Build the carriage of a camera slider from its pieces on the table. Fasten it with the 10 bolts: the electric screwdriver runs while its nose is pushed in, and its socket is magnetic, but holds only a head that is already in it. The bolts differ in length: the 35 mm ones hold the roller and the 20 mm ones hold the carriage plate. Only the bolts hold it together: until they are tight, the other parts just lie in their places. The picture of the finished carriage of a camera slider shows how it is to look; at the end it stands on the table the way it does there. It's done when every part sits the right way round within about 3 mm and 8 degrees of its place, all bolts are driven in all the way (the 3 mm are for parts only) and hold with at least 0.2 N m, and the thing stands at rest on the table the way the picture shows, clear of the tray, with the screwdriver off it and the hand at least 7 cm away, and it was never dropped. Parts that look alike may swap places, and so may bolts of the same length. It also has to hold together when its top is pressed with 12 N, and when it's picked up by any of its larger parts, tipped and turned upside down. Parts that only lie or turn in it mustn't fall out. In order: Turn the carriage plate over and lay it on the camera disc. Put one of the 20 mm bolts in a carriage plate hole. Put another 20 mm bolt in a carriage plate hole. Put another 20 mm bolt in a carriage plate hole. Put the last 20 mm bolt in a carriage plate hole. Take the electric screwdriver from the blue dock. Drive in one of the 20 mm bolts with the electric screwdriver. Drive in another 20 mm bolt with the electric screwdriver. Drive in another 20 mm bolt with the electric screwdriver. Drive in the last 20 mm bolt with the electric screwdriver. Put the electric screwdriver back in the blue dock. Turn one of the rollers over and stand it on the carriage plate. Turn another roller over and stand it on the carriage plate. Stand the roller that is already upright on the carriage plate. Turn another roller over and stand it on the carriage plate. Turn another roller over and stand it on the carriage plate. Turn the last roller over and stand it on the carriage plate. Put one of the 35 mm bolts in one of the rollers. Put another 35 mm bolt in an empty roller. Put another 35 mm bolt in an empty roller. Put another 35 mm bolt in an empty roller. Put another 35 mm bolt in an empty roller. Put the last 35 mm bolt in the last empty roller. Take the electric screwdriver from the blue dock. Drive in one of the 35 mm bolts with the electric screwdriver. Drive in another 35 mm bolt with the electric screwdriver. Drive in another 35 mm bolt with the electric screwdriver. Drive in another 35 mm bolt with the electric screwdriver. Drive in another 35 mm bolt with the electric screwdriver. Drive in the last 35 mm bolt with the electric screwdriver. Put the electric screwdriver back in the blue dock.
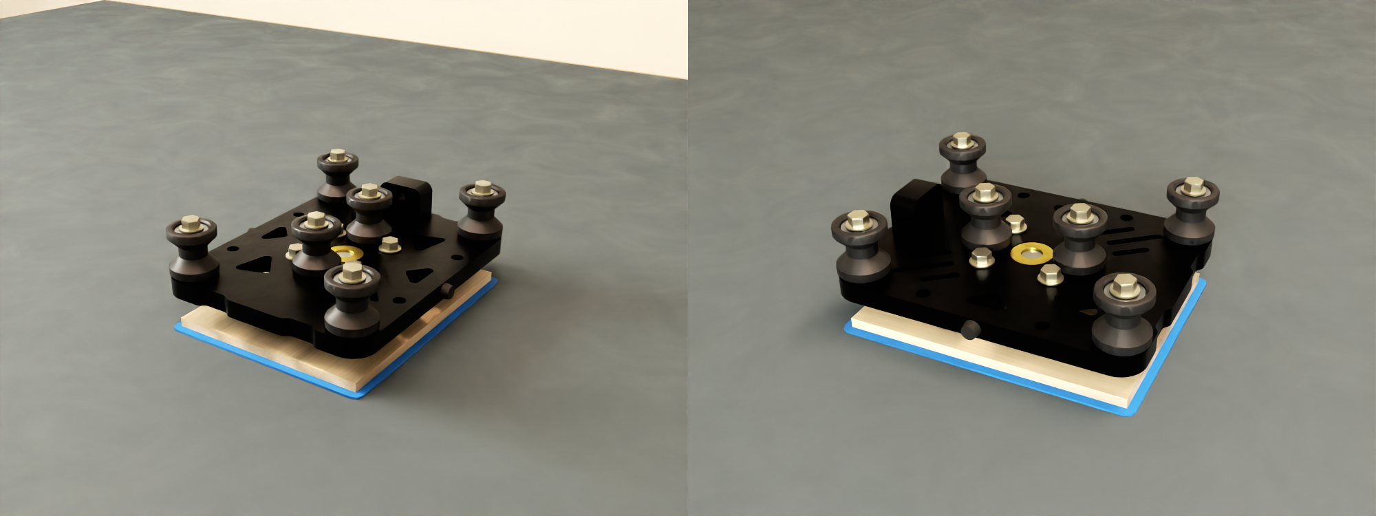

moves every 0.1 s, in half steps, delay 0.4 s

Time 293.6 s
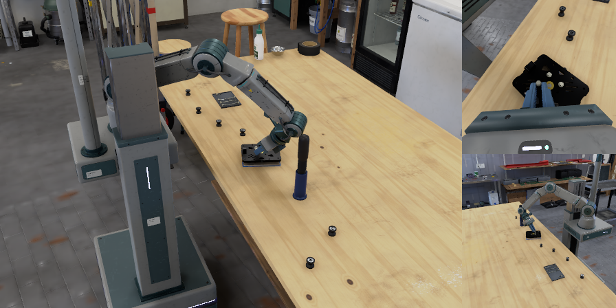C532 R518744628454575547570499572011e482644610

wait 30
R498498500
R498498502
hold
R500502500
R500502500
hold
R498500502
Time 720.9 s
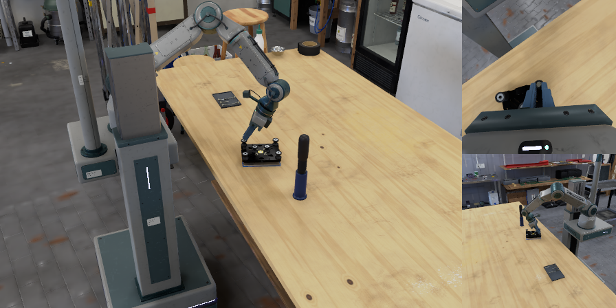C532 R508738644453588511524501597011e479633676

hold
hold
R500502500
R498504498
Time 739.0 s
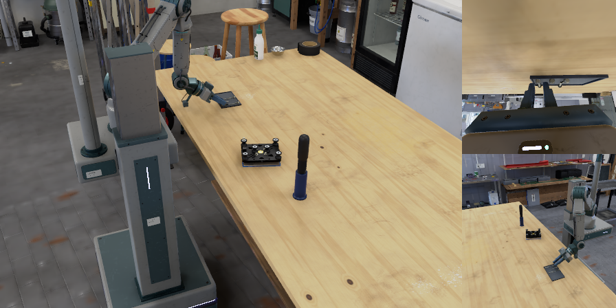C532 R490750741578557525468502595017e447629712

R498500500500500500483
hold
hold
hold
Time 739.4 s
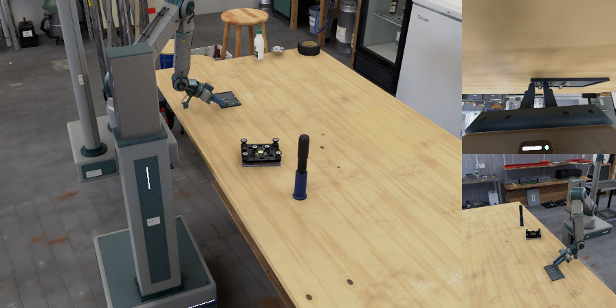C532 R490751740579556525468503595017e449630712

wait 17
R500498500
R500492500
R500484498
R502474494500502504500
R505466484500504508500
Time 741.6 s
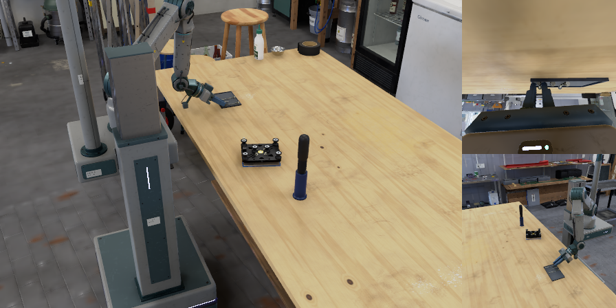C532 R490751741579556525468503595011e449630712

R510460465501504514500
R513458445499506520500
R516460427498510528500
R519464417498512534500
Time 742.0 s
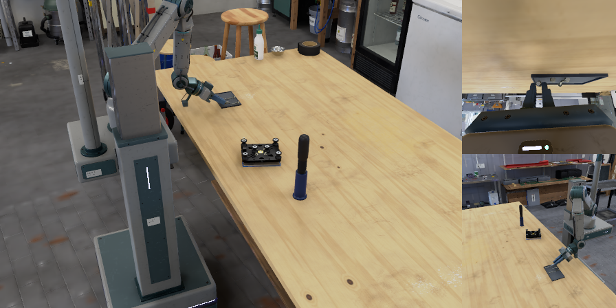C532 R490748740578557525468502595011e448627710

R523466413500512536500
R523470411500512536500
R523474411498512536500
R522478419498510532500
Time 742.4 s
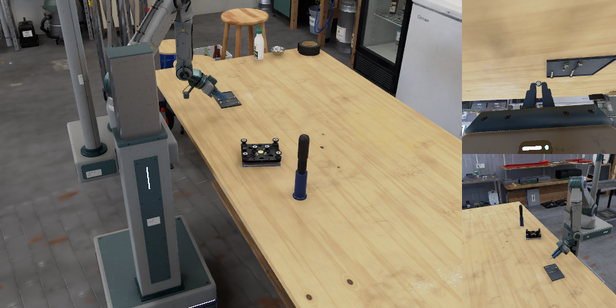C532 R492741732572565522471499596011e447614697

R515484443499508524500
R506492466499504514500e474492503
R505496476499504510500e481498511
R509496477498504508500e494498496
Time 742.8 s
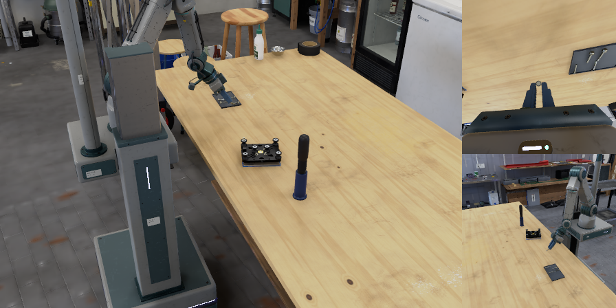C532 R496735713555582516481494598011e444602679

R511494479500502508500
R507496476499502510500e533496442
R507494474499502510500
R506494472501504512500
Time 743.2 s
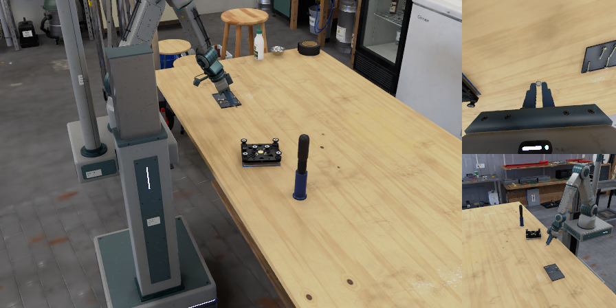C532 R498732701542590513487492599011e438599678

R510492463501506514500
R514492455501506518500
R512492455499504518500
R517492445499506522500
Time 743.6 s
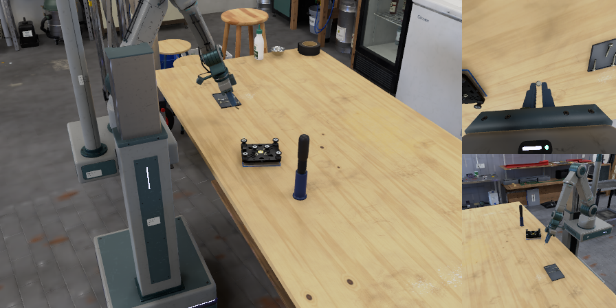C532 R500730697536593512490492599011e443598668

R520490427500510530500e535524400
R525488412500512536500e540534384
R527488406500512536500
R529490406498512536500
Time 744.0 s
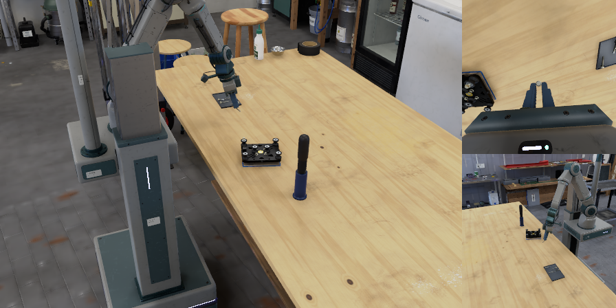C532 R502729688526596510495491599011e449599652

R529494408498512536500
R529496410498512536500
R527500408498512534500e539552448
R527502410498510534500
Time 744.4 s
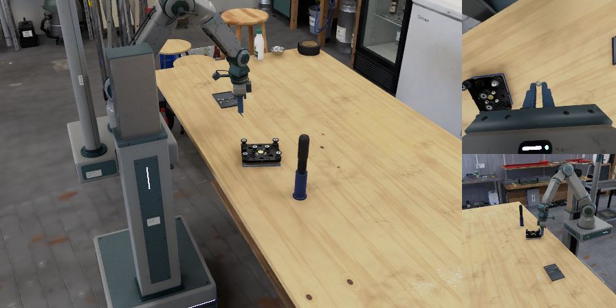C532 R506726671504600509504491600011e456605631

R527506410498510534500
R524514421498510532500
R518520433499510526500
R513526451499506520500
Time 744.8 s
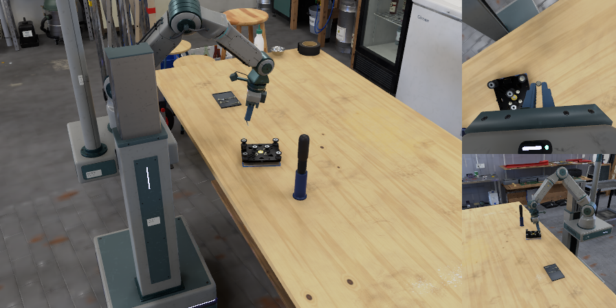C532 R511725655482598509514494599011e464614619

R508528467499504512500
R505526486
R502518496
R500510500
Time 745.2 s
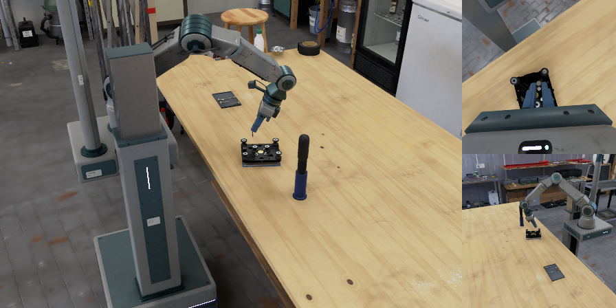C532 R516727636458590511523499597011e472627612

hold
hold
hold
hold
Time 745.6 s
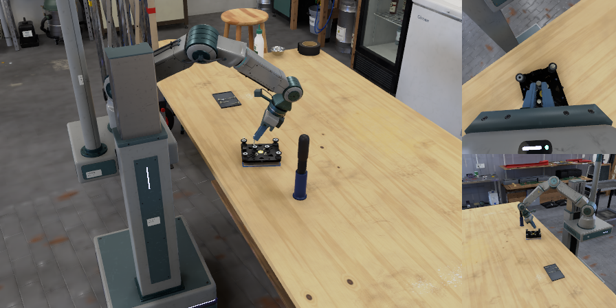C532 R517732632453588511525501597011e476633611

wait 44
R502502500
R504506502
R504510502
R502510500
R502508500
R500506500
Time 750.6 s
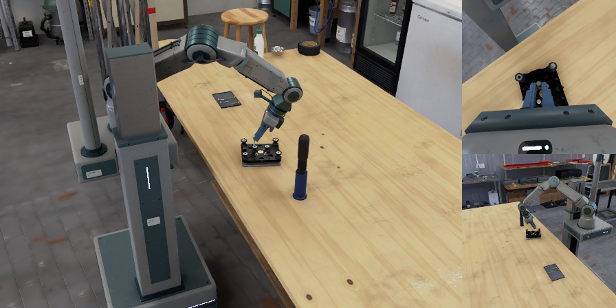C532 R517732632454588511525501597011e476633611

R500504500
R498504500
R498506500
R498506498
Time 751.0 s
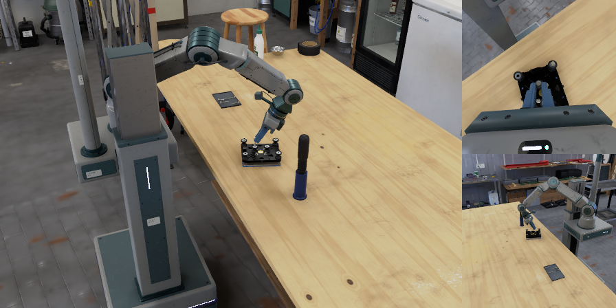C532 R518734632453588511525501597011e477635611

R500504498
R502504498
R502506500
R502506502
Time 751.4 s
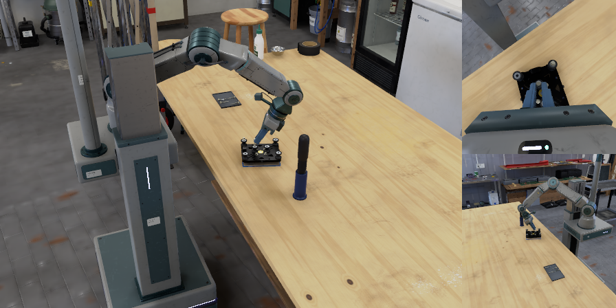C532 R518736632453588511525501597011e477635611

R500506502
R500506502
hold
R498504502
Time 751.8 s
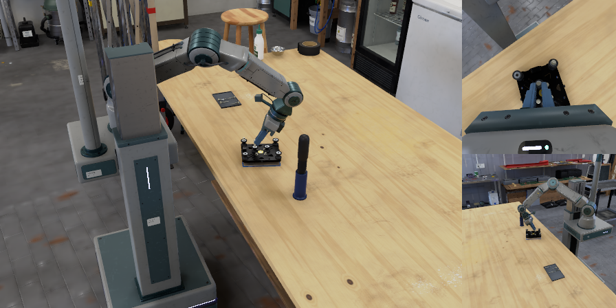C532 R518737632453588511525501597011e478636611

R498506500
R500506498
hold
hold
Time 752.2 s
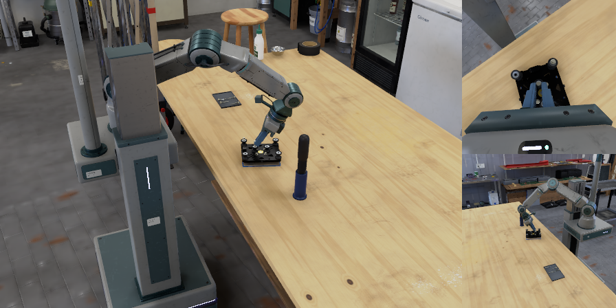C532 R518738632453588511525501597011e478637611

hold
hold
hold
Re506484538
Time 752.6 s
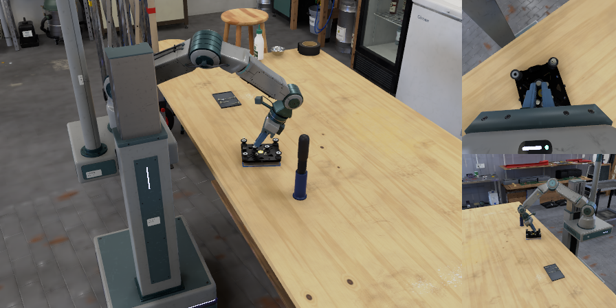C532 R518739632453588511525501597011e479637611

hold
hold
hold
hold
R498502502
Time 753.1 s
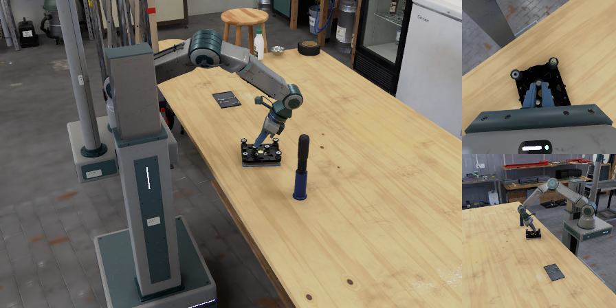C532 R518739632453588511525501597011e479636613

R498504500e501506490
R498506500
R498506500e501512484
hold
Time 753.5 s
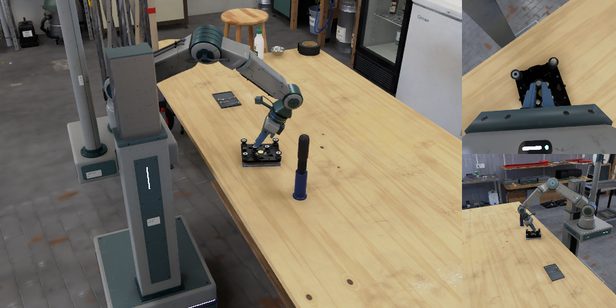C532 R518739632453588511525501597011e479635616

R500502500e499512484
hold
hold
hold
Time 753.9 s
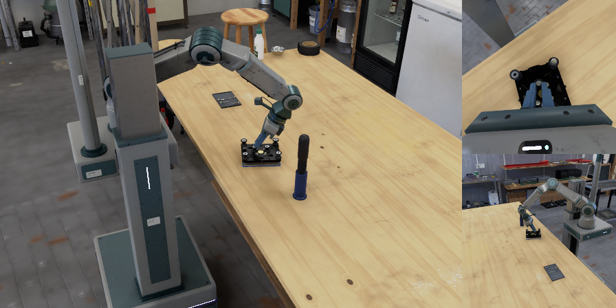C532 R518740632453588511525501597011e479636614

hold
hold
hold
R500500500500500500514
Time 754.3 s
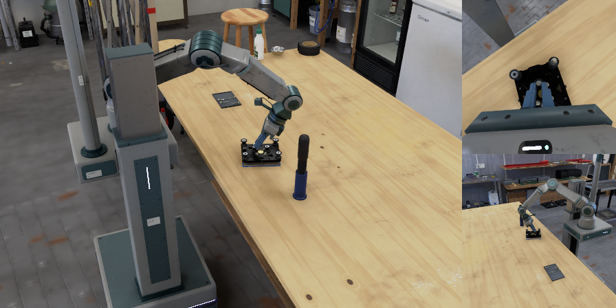C532 R518740632453588511525501597011e479638611

R500500500500500500506
hold
hold
hold
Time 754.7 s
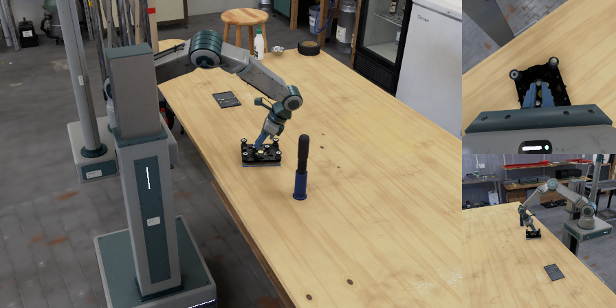C532 R518740632453588511525501597011e479638612

hold
hold
hold
hold
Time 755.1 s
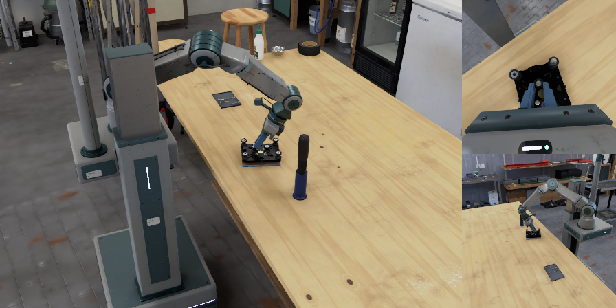C532 R518740632453588511525501597017e479638612

hold
hold
hold
hold
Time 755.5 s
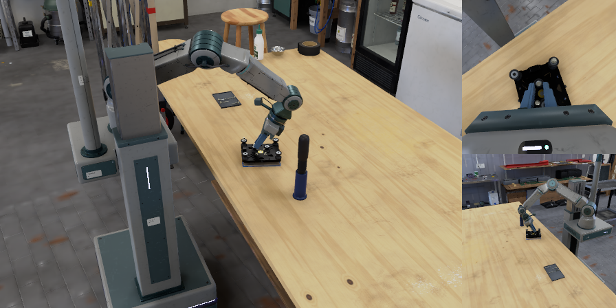C532 R518740632453588511525501597017e479638612

hold
hold
hold
hold
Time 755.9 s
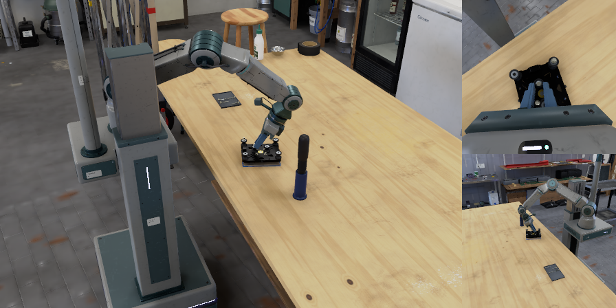C532 R518740632453588511525501597017e479638612

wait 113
R500494500
R498486502
R497478510500498498500
R493472520500498494500
R488470541501496488500
R481474559501492482500
R476480577503490478500
R473488592503488474500
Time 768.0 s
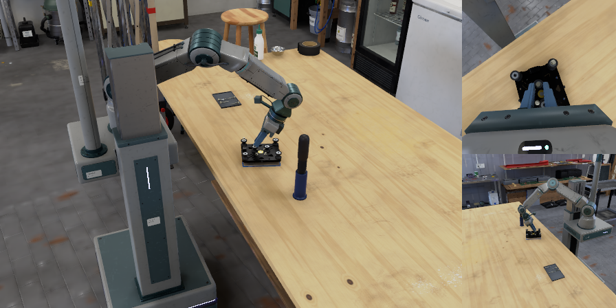C532 R518738633454588511524501597017e478636612

R471492598502488470500
R472496602502488470500e474454537
R472498602502488470500e479468527
R471500600504488470500
